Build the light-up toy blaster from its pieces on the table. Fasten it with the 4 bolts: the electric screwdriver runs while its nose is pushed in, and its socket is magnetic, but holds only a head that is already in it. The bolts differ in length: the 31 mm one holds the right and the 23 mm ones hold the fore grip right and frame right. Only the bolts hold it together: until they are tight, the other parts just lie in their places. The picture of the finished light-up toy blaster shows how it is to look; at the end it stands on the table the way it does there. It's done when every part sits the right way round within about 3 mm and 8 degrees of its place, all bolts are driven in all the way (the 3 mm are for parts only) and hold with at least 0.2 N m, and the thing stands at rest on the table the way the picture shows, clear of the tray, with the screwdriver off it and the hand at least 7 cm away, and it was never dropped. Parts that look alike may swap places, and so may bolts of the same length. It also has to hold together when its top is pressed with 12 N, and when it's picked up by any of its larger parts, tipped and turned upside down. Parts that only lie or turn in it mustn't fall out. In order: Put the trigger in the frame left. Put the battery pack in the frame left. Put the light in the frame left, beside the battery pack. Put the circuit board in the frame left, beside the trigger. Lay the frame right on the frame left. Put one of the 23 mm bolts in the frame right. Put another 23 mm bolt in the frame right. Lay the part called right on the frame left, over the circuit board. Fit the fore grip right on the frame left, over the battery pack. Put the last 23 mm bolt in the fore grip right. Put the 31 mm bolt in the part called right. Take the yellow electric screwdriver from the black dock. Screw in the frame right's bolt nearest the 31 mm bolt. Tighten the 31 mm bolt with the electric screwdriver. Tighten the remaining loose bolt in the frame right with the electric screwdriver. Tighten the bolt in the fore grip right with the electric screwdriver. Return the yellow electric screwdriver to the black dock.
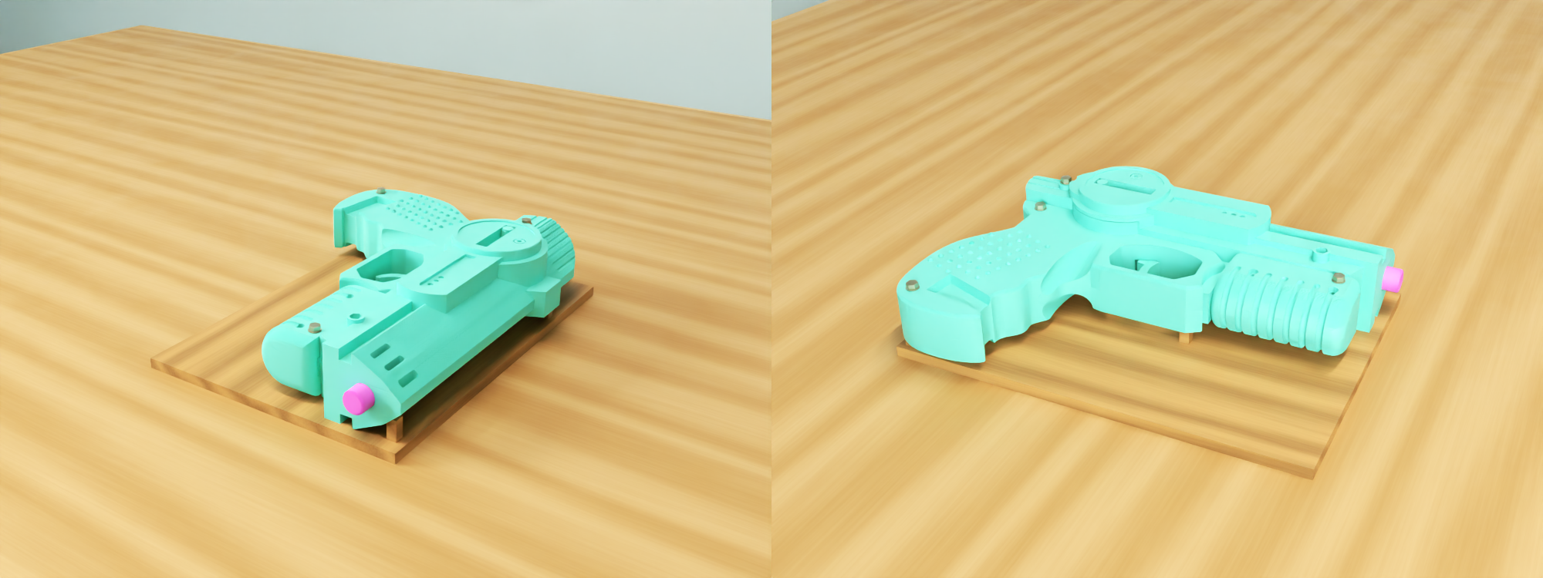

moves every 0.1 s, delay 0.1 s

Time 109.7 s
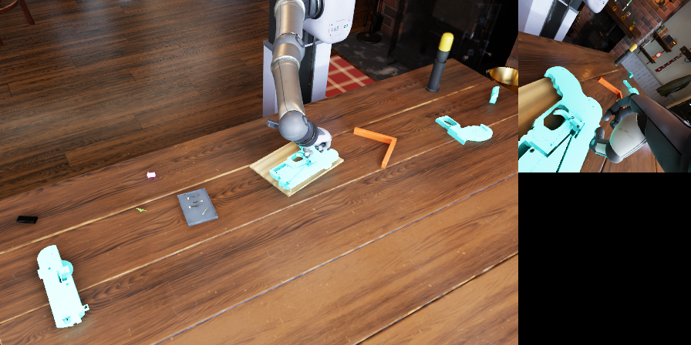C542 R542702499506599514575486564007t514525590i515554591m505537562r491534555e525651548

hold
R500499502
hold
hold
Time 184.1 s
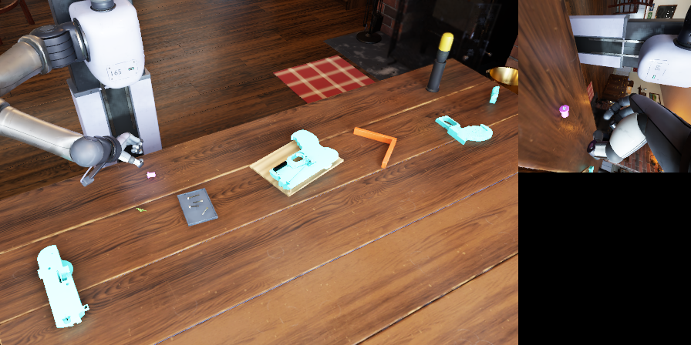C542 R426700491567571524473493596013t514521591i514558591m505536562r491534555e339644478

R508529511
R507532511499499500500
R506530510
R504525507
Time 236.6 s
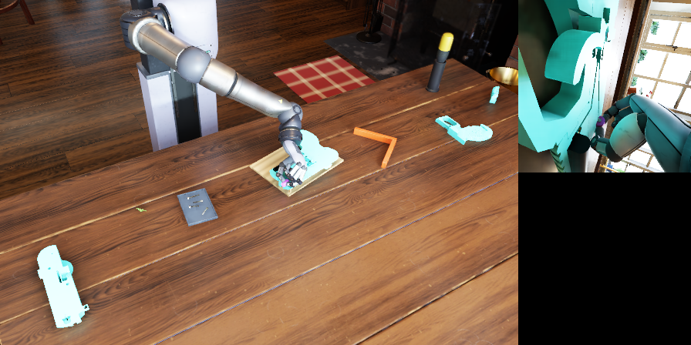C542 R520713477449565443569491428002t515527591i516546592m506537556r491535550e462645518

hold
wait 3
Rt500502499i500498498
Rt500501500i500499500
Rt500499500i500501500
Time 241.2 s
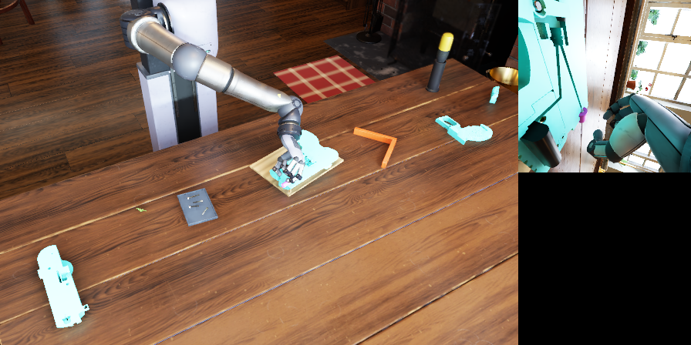C542 R517707475448568448562488422012t515522590i515556591m506537562r491534555e460642516

R482495482499518490500
R481496482499518490500
R482496483498518491500e493506495
R483497485498517491500
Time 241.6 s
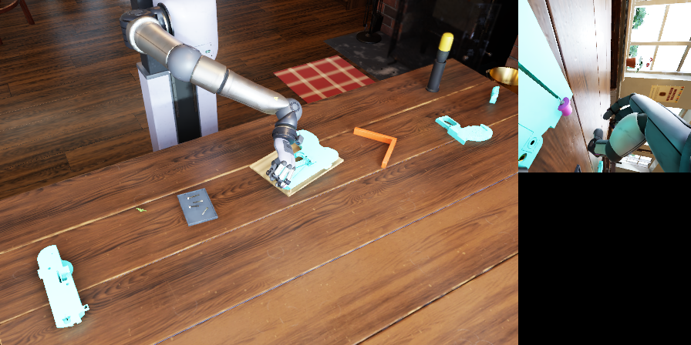C542 R511705469446574459542481411011t515523590i515556591m506537562r491534555e457641514

R486499487498514492500
R488501490498511494500
R492504493499508496500
R494507496499505497500
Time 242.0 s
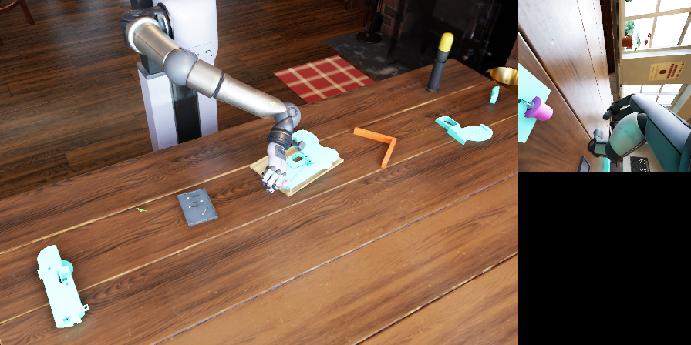C542 R506705464447578467524476406011t515523590i515556591m506537562r491534555e455643513

hold
R498503500
hold
hold
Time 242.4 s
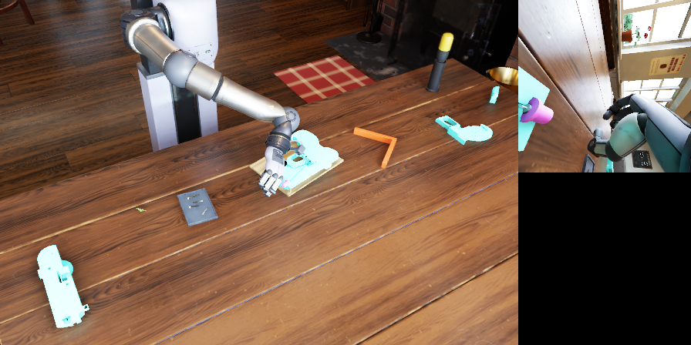C542 R504707464448579468521475405011t515523590i515556591m506537562r491534555e455645513

R500499501
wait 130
Ri500500501
Rt500497504i499505506
Rt500486512i498516512
Rt500477514i498527511
Rt499472508i500523506
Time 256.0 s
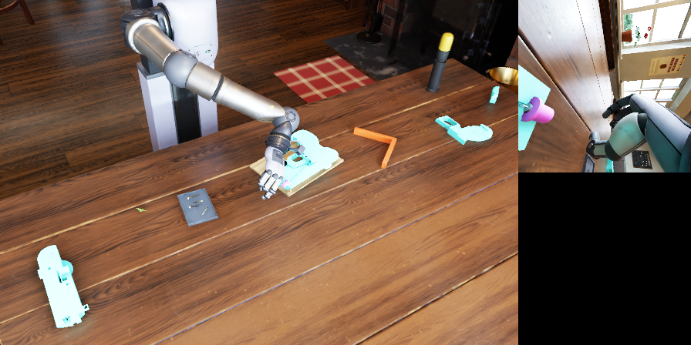C542 R504707464448579468521475405025t515515599i513568602m506537562r491534555e455645513

Ri500516500
Rt498490499
Rt498496499
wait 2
Rt500499500
hold
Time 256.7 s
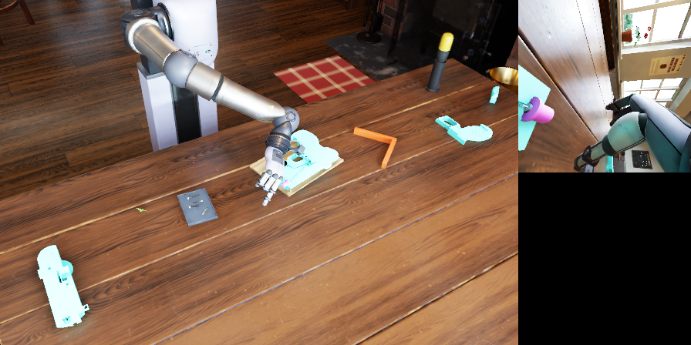C542 R504707464448579468521475405060t512490603i512588604m506537562r491534555e455645513

R500497501t500504501i500495501
R501490502501499499500t500513501i500488501
R503483503502497498500t500513501i500488500
R506482507505493497500t500511500i500492499
R509487511507489495500t500509499i500491499
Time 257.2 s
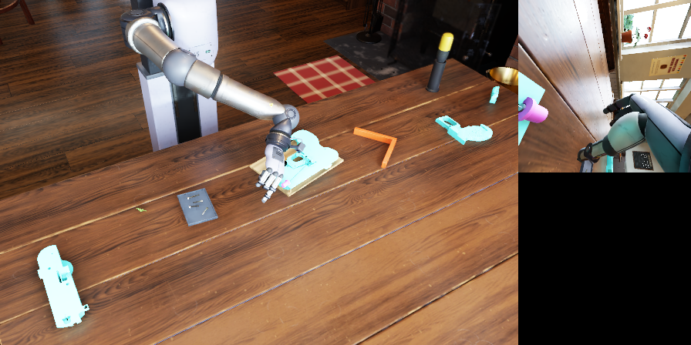C542 R505705464449580468522476405043t513500605i512576606m506537562r491534555e454643512

R512492513509486494500t500511500i500488500e483490491
R513496514509485493500t500511500i500487500
R514497515510484493500t500510500i500495500
R513498515510484494500t500509500i500495500
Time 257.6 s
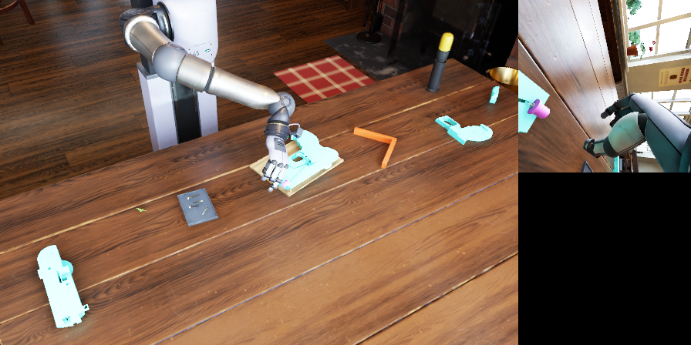C542 R509702468459586469535483408025t513512605i512563605m506537562r491534555e448638510

R513497515511483494500t500499500
R513498514511484495500t500504499i501490499m500500498r500500499
R513498514511485495500t501510498i502486497m500500497r500500498
R513498513510486496500t501513497i502486496r500500498
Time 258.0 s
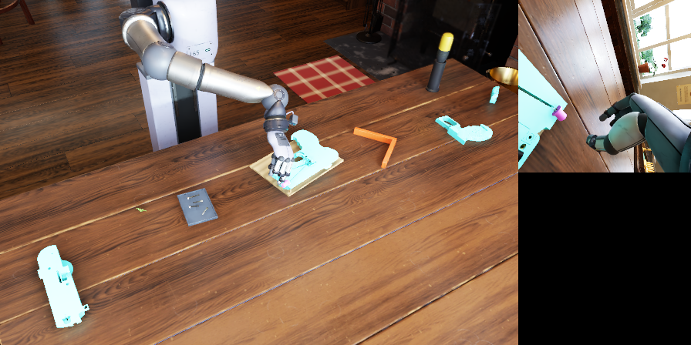C542 R515701473472592473552492415016t513518604i513557605m506537562r491534555e443636507

R511499512509488496500t500499500i499506501m500500502r500500502e491504496
R509499510507490497500m500500502
R506499507505492498500t499494502
R505499505504494498500m500500501
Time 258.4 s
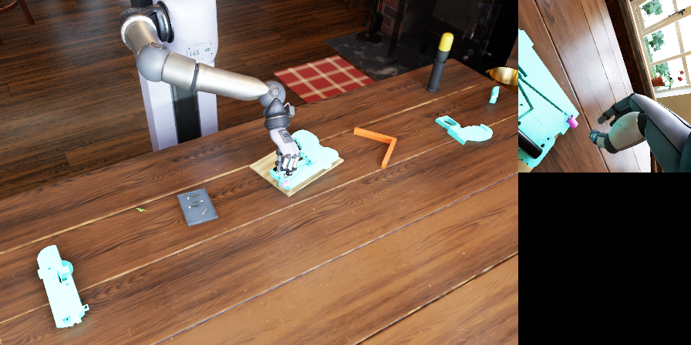C542 R519701478479596480564498423009t513523603i513554605m506537562r491534555e440637506

R503499503
hold
hold
R500499501
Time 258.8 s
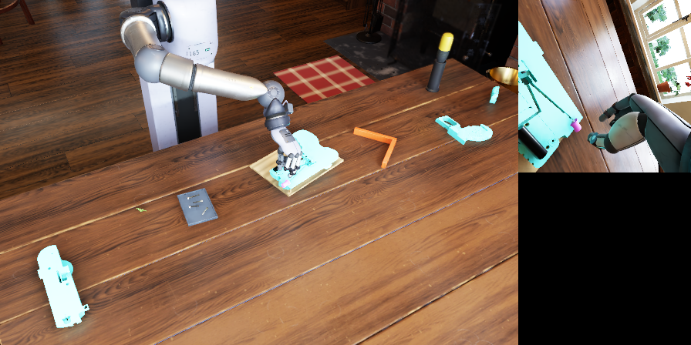C542 R521701479482597483568500427013t512521605i513557605m506537563r491534556e439637506

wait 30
R500504501501500501500
R500514501502500503500
R500521501502500503500
R499523501502500503500
R499519501502500502500
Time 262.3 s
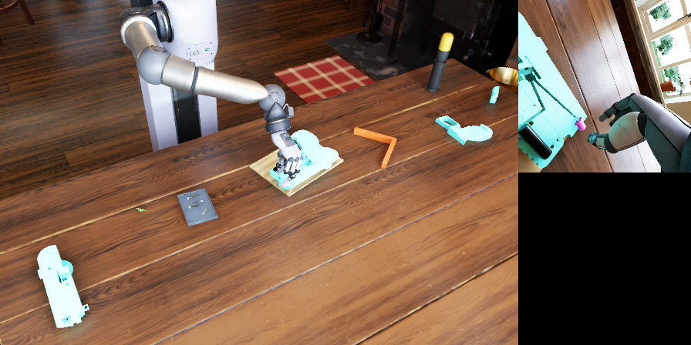C542 R520705479480597485568503427013t512521605i513557605m506537563r491534556e440639506

R498515501
R498512501
R498509500e499508500
R499505500
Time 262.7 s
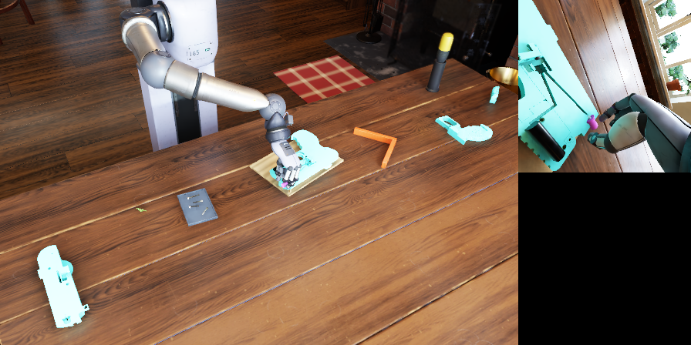C542 R520712479478597487568505427013t512521605i513557605m506537563r491534556e442642506

R499502500
hold
hold
hold
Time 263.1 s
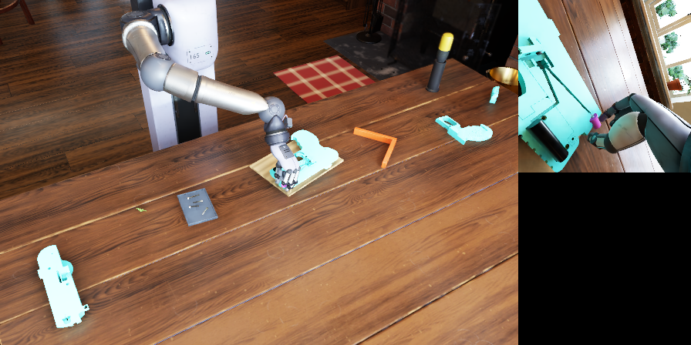C542 R519713479478597486568505427013t512521605i513557605m506537563r491534556e441643506

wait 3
Rt500507500i500496500
hold
Rt500506500i500496500
Rt500505500i500495500
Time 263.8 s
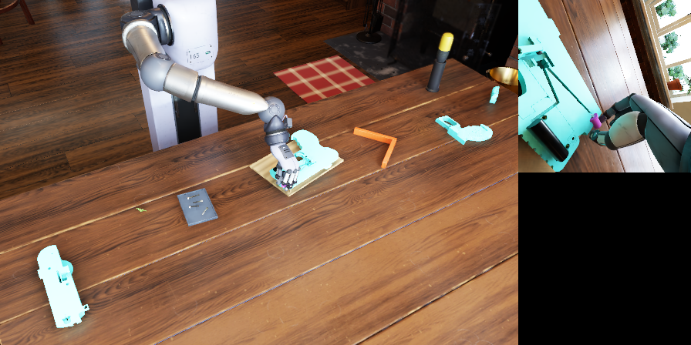C542 R519713479478597486568505427006t513527605i513554605m506537563r491534556e441643506

Rt500505500
Rt500505500i501495500
Rt500503499i500497499r500500499
Rt501506498i501493498m500500498r500500498
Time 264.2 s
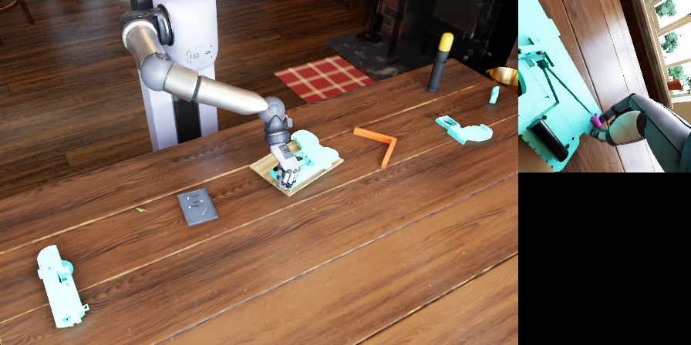C542 R519713479478597486568505427002t512530605i513552606m506537563r491534556e441643506

Ri501494498m500500497r500500497
Rt501508498i501492498
Rt501507498m500500497r500500498
Ri501493498r500500498
Rm500500497r500500498
Rr500500498
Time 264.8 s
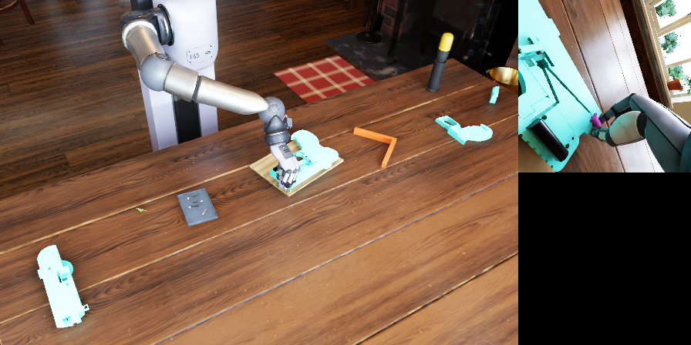C542 R519713479478597486568505427001t513530605i513551606m506537558r491534552e441643506

Rm500500498r500501498
R501499501499500499500
R501499502497500498500
R501500502495500496500
R500500502494500495500
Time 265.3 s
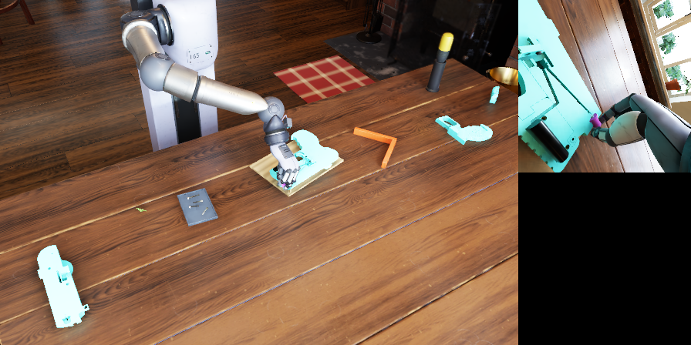C542 R519713479479597484568503427001t512530605i513551606m506537556r491535549e441643506

R500500502494500495500
R500499502495500496500
R501499502496499497500
hold
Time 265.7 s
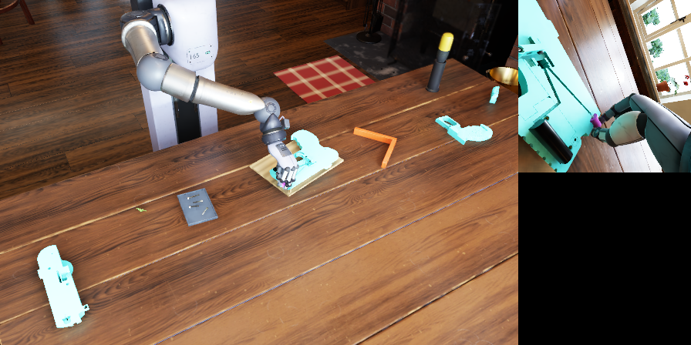C542 R520713479485596478568494427001t512530605i513551606m506537556r491535549e439643506

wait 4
Rt503508498
hold
Rt502505499i501496499
Rt500501500i500499500
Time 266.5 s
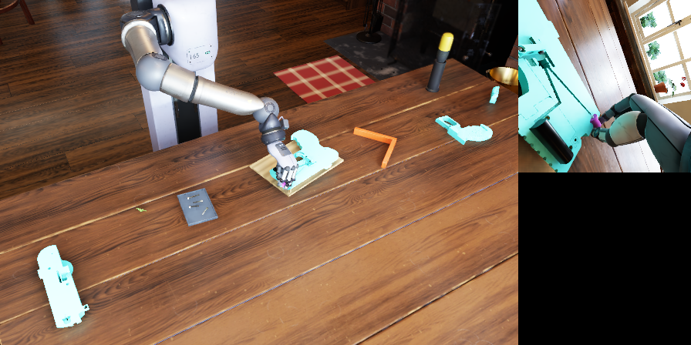C542 R520713479486596477569492428001t512530605i513551606m506537556r491535549e439643505

Rt500499500i500501500
Rt500498500i500503500
Rt500497500i499504500
Rt501493500i500506500m500500501r500500501
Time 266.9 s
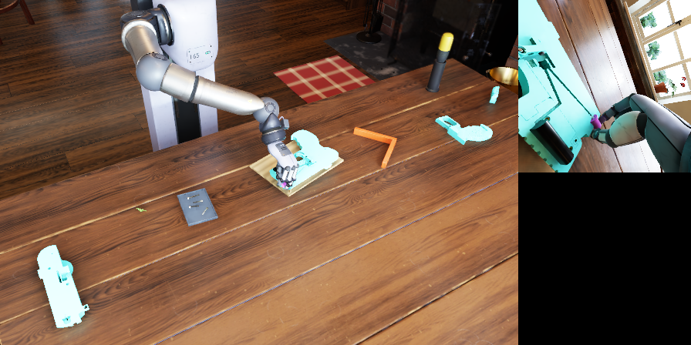C542 R520713479486596477569492428005t511528605i513553606m506537556r491535549e439643505

Rt501493499m500499503r500499503
Rm500500504r500499504
Rm499500504r500499504
Rm499500503
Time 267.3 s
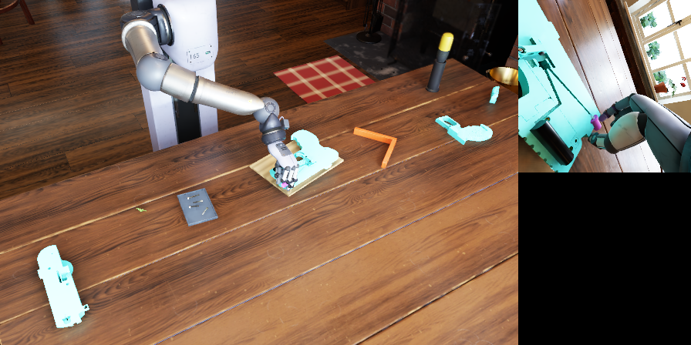C542 R520713479486596477569492428014t512521604i513558606m506536559r491534553e439643505

Rt501500500r500500502
Rm500500502
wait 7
R501496502
R501492503
R502486504
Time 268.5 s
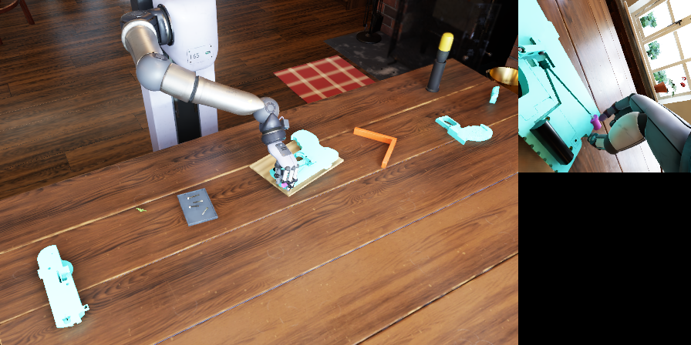C542 R520713479486596477568492427014t513521604i513558606m505536563r491534555e439643505

R503481504
R503476503
R502472503
R501472502e497489500
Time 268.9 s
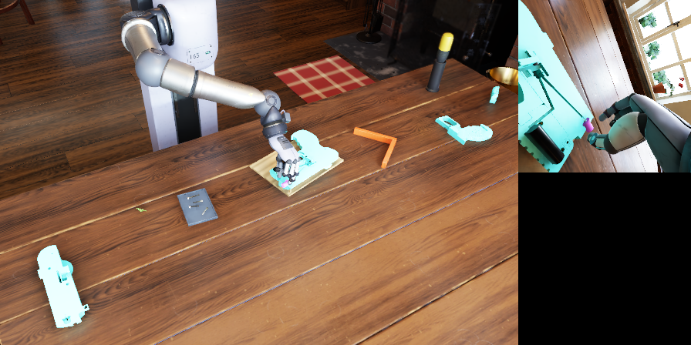C542 R521707480486596477568492427014t513521604i513558606m505536563r491534555e439639506

R500477502
R500485501
R500493501
hold
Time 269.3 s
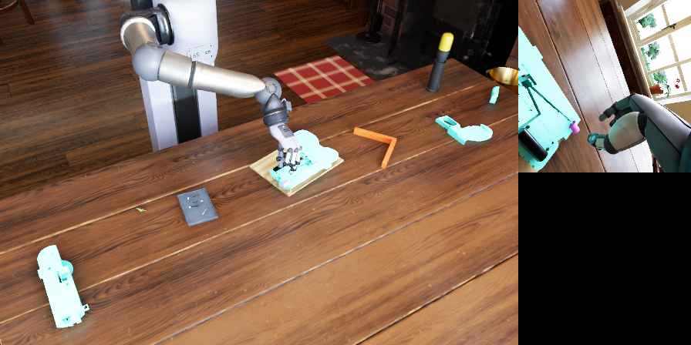C542 R521699480486596477568492427014t513521604i513558606m505536563r491534555e438636506

hold
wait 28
R499499500499502500500
R497500498498504501500
R494502495496508503500
